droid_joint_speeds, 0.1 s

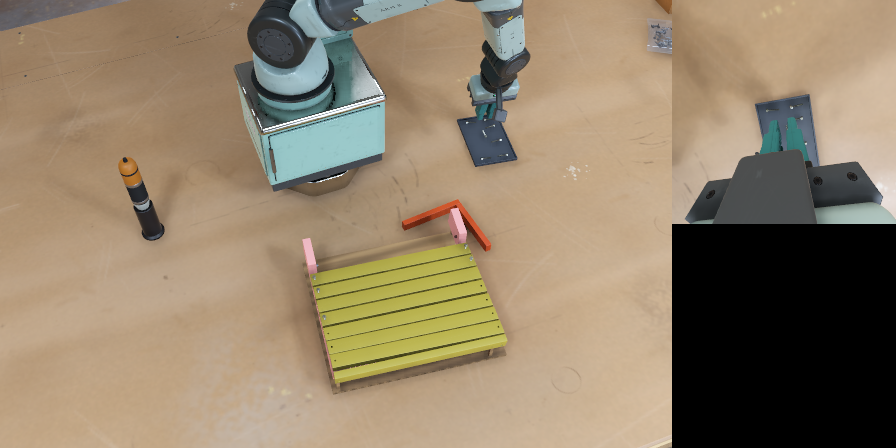R joints -51 56 29 116 -28 17 -75, 44 385 59, -28 5 -96, 16 99 0, 12. Camera 1105 -281 1219, -60 17 -78, 33 94 -5

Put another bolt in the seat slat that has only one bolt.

[0.58, 0.33, 0.41, -0.07, -0.01, 0.09, -0.40, 0.87]
